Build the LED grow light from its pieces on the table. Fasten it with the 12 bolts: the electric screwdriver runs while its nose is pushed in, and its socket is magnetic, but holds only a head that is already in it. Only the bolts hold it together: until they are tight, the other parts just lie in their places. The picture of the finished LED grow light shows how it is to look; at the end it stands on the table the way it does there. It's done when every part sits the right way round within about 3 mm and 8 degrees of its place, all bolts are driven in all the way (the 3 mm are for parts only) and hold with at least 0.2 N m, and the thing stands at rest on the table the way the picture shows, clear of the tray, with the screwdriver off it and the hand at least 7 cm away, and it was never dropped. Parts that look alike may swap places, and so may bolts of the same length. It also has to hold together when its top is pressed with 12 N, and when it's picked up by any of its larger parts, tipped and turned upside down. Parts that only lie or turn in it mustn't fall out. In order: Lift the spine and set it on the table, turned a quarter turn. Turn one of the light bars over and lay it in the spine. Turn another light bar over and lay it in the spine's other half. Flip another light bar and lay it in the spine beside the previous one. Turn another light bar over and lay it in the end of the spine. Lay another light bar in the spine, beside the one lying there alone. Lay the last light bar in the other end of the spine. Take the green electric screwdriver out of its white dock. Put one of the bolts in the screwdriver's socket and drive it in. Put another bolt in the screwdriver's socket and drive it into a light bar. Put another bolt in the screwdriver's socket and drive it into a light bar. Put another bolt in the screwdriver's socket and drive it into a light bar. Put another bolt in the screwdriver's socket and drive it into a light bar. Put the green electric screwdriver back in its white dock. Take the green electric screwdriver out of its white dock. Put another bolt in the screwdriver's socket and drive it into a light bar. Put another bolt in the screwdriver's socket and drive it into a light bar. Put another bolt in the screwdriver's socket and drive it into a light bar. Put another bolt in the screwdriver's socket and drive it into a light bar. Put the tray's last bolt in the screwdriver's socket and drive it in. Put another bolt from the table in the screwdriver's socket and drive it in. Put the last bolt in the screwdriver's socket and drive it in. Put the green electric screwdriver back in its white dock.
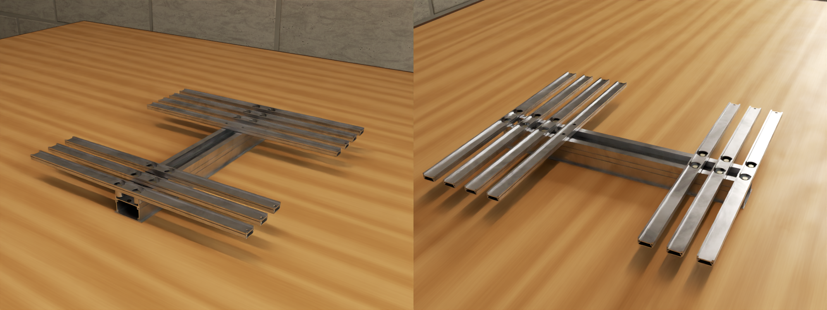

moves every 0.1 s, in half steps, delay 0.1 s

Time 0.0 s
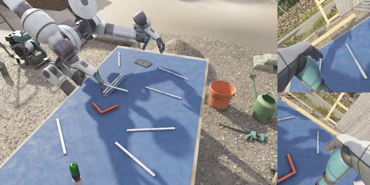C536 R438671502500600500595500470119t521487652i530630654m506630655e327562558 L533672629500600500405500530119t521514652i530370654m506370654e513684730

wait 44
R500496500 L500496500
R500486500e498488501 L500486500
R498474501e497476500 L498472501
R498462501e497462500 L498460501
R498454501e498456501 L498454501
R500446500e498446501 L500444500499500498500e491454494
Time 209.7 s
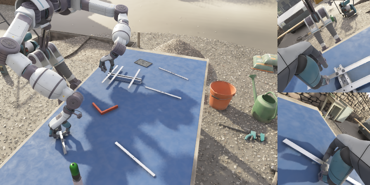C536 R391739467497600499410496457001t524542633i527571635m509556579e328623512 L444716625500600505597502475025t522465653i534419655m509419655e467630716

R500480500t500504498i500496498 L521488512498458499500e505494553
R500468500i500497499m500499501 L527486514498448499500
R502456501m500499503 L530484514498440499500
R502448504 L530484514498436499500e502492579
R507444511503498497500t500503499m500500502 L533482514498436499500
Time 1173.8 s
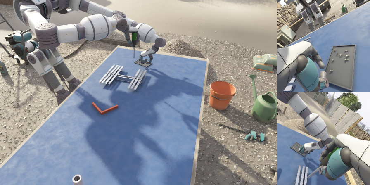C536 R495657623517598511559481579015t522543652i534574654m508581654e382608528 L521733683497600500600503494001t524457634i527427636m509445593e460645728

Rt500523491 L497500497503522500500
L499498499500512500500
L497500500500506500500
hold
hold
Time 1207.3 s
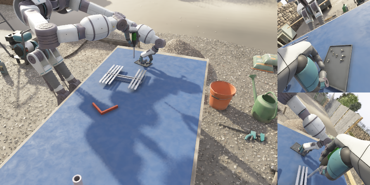C536 R495657623517598511559481579014t522543652i534574654m508581654e381608528 L521737686496600500600504507000t524457633i527427635m509446593e458648730

L499510504
L499506501
L500506500
hold
L500504500
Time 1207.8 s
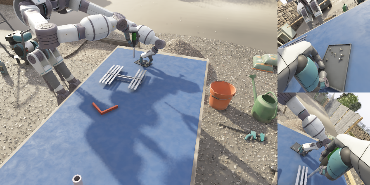C536 R495657623517598511559481579014t522543652i534574654m508581654e381608528 L521739687496600500600504507000t524457633i527427635m509446593e458649729

L499504499
hold
L500504500
hold
L500500500
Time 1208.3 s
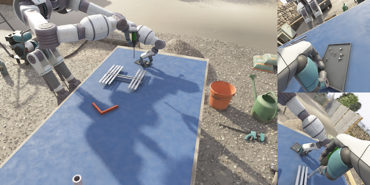C536 R495657623517598511559481579014t522543652i534574654m508581654e381608528 L521739687496600500600504507000t524457633i527427635m509446593e458649728

hold
Li500499501
hold
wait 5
L499500501
L499498501i499500501
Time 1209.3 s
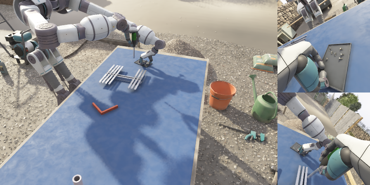C536 R495657623517598511559481579014t522543652i534574654m508581654e381608528 L521739687496600500600504507000t524457633i527427635m509446593e458649729

L500496503
hold
L500500500
L499502499i500500499
L499504499
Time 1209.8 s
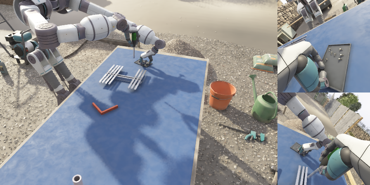C536 R495657623517598511559481579014t522543652i534574654m508581654e381608528 L521739687496600500600504507000t524457633i527427636m509446593e458649729

L500504500
L500504500
L499504501
L500500500
Li500500501
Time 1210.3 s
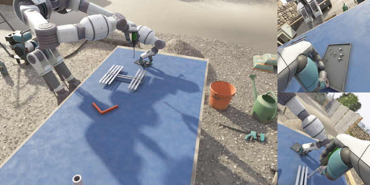C536 R495657623517598511559481579014t522543652i534574654m508581654e381608528 L521739687496600500600504507000t524457633i527427635m509446593e458649729

Lt500499501
hold
hold
hold
Lt500501499
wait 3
L499502501
L499504501t500499500i500501500
Lt500495500i500505500
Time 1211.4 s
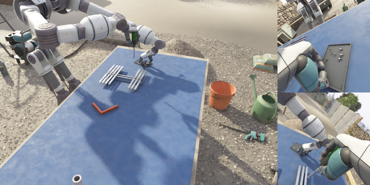C536 R495657623517598511559481579014t522543652i534574654m508581654e381608528 L521739687496600500600504507000t524457633i527428635m509446593e458649729

hold
Li500504501
Lt500497501i500503501
Lt500497501
Lt500501500i500500501
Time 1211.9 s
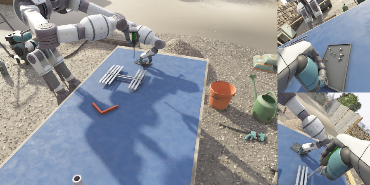C536 R495657623517598511559481579014t522543652i534574654m508581654e381608528 L521739687496600500600504507000t524451634i528434635m509446593e458649729

Lt500499499i500502499m500500498
Lm500500497
Lm500500496
Li500502500m500500496
hold
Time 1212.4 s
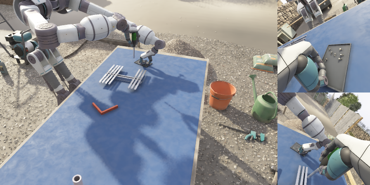C536 R495657623517598511559481579014t522543652i534574654m508581654e382608528 L521739687496600500600504507000t524451633i528434635m509446588e458650729

Lm500500498
hold
hold
hold
hold
Lt500498499i500501500
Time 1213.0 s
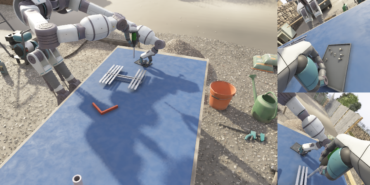C536 R495657623517598511559481579014t522543652i534574654m508581654e381608528 L521739687496600500600504507000t524451633i528436635m509446586e458650729

Lt501496498i501503498m500499498
Lt501495498i501504498m500500496
L500500500
L500498500m500500496
L500496500
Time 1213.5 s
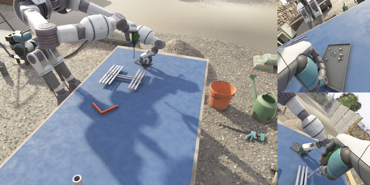C536 R495657623517598511559481579014t522543652i534574654m508581654e382608528 L521739687496600500600504507000t524450633i528436634m509445581e458650730

L501494499m500499497
L500490500t501495497i500504498m500499498
L500490500
L499488501t501495498
L500488500
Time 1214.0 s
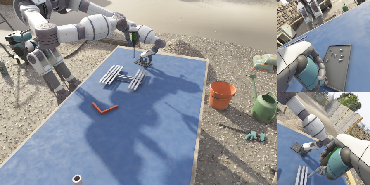C536 R495657623517598511559481579014t522543652i534574654m508581654e381608528 L521737687497600500600503507000t524450633i528436634m509444579e458649731

hold
hold
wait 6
Lt501496498i501503499m500500501
Lt501500499i500499500m500501505
Lt500504500i499493501m499499509
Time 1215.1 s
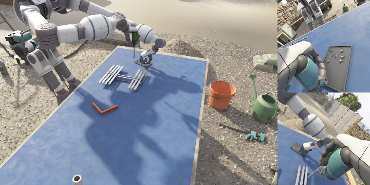C536 R495657623517598511559481579014t522543652i534574654m508581654e381608528 L521736687496600500600504507000t524450633i528436635m509444580e458648731

Lt500506500i498491501m499501511
Lm500501509
Rt502524491
Li500499500
hold
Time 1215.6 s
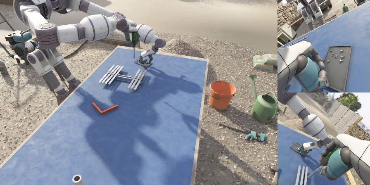C536 R495657623517598511559481579014t522543652i534574654m508581654e381608528 L521736687496600500600504507000t524456633i527427636m509446593e458648731

hold
Rt502523491
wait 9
L500498500
hold
L500494500
L500492500
L500490500
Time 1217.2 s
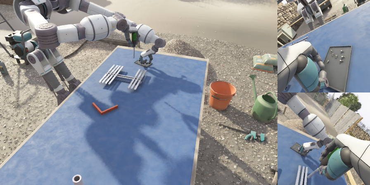C536 R495657623517598511559481579014t522543652i534574654m508581654e381608528 L521735687496600500600504507000t524456633i527427636m509446593e458648732

L499490496
L500490489
L501492482
L501494479
L501498479
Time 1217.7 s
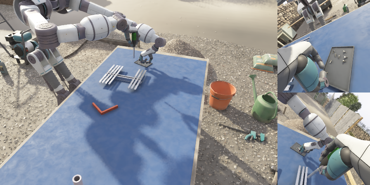C536 R495657623517598511559481579014t522543652i534574654m508581654e381608528 L521733684496600500600504507000t524456633i527427636m509446593e459647730

L502498483
L503500489
L501500496
hold
Rm500486495
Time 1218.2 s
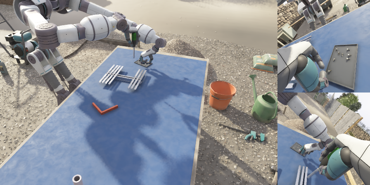C536 R495657623517598511559481579014t522543652i534574654m508581654e382608528 L522733681496600500600504507000t524456633i527427636m509446593e459647727

hold
hold
hold
hold
hold
hold
hold
hold
hold
hold
hold
hold
hold
hold
hold
hold
hold
hold
hold
hold
hold
hold
Rt501523491
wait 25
Rm500486494
hold
hold
hold
L499500501500502500500
L497502503500508500500
L497504506500514500500
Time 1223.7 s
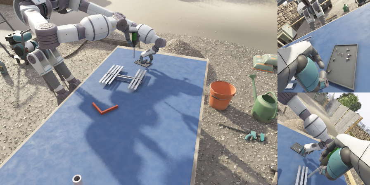C536 R495657623517598511559481579015t522543652i534574654m509582654e381608528 L522734682496600500600504505000t524456633i527427636m509446593e459647727

L496506507500520500500
L497506509500520500500
L497508509500520500500
L497508509500520500500
L496508507500520500500
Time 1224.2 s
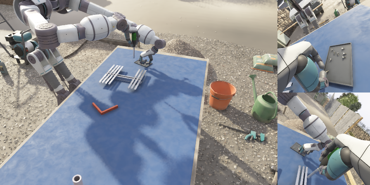C536 R495657623517598511559481579015t522543652i534574654m509582654e381608528 L521735684496600500599504488000t524456633i527427636m509446593e459648726

L496508507500520500500
L497510506500516500500
L499512504501510499500
L500510503
L500506500
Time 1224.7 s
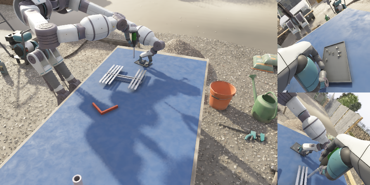C536 R495657623517598511559481579015t522543652i534574654m509582654e381608528 L521738685497600501597503476000t524456633i527427636m509446593e458648726

L500504500
L499504499
L499504501
L500504500
L500504500
